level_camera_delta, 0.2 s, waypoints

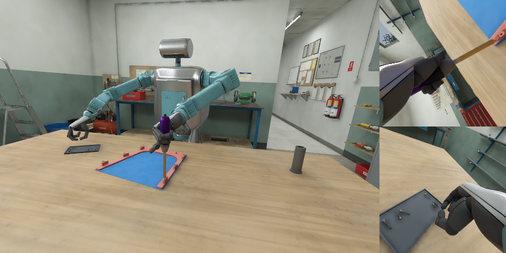R -578 320 874, 15 96 -25, -83 -1 -56, 0, tips 17 37 106, 18 57 108, 6 43 74. L -60 186 498, 25 36 -90, 97 -4 25, 0, tips 65 -96 79, 21 -30 74, 5 -27 62. Base. Camera 353, 1 24 97, 100 -4 0

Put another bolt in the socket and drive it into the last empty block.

R500500500t500500500i500500500m500500500 L500503501500500500501t499500501i500500493m500495496
